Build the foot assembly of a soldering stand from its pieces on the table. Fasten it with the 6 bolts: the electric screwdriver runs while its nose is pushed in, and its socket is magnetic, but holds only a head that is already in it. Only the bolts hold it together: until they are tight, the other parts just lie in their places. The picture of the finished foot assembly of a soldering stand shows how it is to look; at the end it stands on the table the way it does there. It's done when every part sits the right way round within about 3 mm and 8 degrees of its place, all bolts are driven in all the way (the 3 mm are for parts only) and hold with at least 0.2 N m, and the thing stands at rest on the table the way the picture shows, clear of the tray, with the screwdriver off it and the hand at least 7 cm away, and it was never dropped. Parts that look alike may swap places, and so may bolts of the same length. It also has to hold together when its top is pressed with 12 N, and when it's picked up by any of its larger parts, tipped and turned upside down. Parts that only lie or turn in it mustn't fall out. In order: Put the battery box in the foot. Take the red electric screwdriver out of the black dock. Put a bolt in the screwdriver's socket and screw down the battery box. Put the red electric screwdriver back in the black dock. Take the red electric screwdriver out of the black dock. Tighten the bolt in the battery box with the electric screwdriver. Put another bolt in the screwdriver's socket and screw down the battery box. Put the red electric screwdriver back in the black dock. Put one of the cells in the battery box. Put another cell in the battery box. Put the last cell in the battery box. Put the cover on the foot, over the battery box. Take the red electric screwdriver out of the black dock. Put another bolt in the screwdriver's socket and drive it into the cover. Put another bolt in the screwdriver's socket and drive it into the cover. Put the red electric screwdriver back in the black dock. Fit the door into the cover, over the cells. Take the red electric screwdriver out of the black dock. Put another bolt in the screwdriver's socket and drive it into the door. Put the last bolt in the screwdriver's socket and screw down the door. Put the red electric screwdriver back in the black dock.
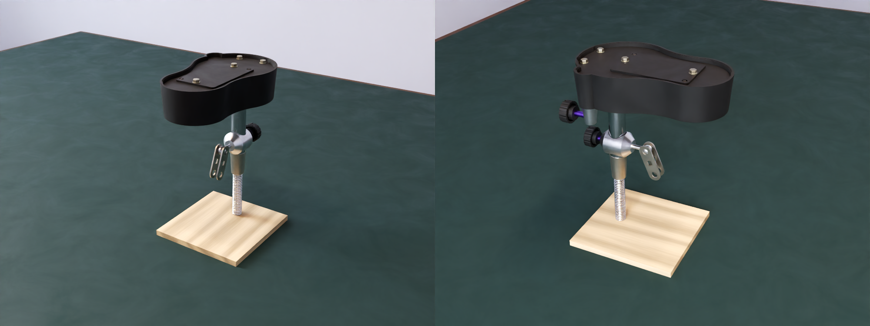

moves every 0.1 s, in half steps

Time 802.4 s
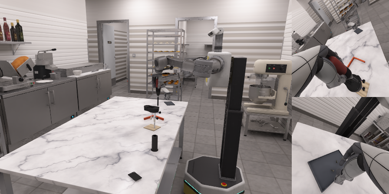C514 R562662832501600499564499423003t517537622i519565624m507547580r489544571e620580825 L525584640501600506523505403028t515469633i525423635m507425635r489428631e587538548

Lt499462483
L504494500t499462483
Lt499462483
Lt499462483
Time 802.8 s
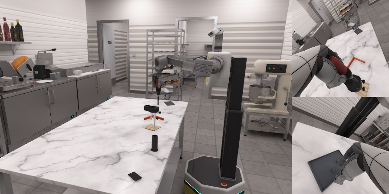C514 R561662832501600499564499423003t517537622i519565624m507547580r489544571e620580825 L526583640501600506523505403028t515469633i525423635m507425635r489428631e587537547

Lt499462483
Lt499462483
Lt499462483
Lt499462483
Lt499462483
Lt499462483
Lt499462483
Lt499462483
Lt499462483
Lt499462483
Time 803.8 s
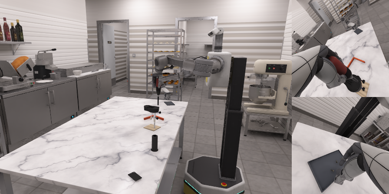C514 R561662832501600499564499423003t517537622i519565624m507547580r489544571e620580825 L526583640501600506523505403028t515469633i525423635m507425635r489428631e587537547

Lt499462483
Lt499462483
Lt499462483
Lt499462483
Lt499462483
Lt499462483
Lt499462483
Lt499462483
Lt499462483
Lt499462483
Lt499462483
Lt499462483
Lt499462483
Lt499462483
Lt499462483
Lt499462483
Lt499462483
Lt499462483
